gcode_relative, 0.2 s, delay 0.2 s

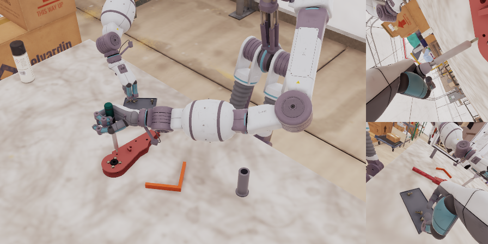R 461 -346 802, 0 1 -100, 26 96 1, 5, tips 24 40 133, 26 77 136, 9 54 93. L 796 -122 978, 97 -24 -1, 23 97 -8, 0, tips 47 -77 128, 29 -50 81, 8 -50 80. Base. Camera 1337 900 1970, -52 -54 -66, -70 71 -3

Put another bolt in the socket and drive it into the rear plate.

T1 G91 G1 X0.0 Y0.0 Z0.0 A0.0 B0.0 C0.0 S5.0
T2 G91 G1 X0.4 Y-0.3 Z-4.8
